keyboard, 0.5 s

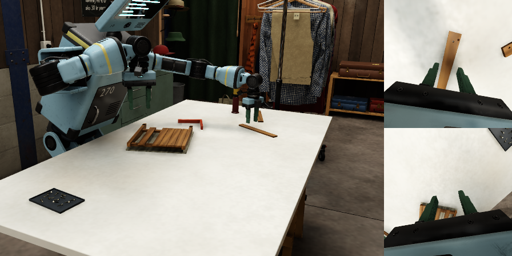R -182 310 1302, 0 100 0, -94 0 -34, 50. L 322 519 1889, 0 100 1, 81 0 59, 44. Base. Camera 1328, 0 29 96, 100 -2 0

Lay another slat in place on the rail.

L> a4 f34 w1 z3
